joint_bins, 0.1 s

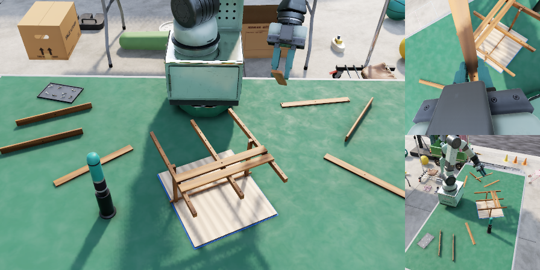R joints -47 8 11 133 -64 45 124, 313 203 339, 63 -16 -76, -28 -96 -3, 23. Camera 1165 22 910, -73 -2 -68, -2 100 0

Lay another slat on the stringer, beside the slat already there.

136 129 122 130 129 114 129 1
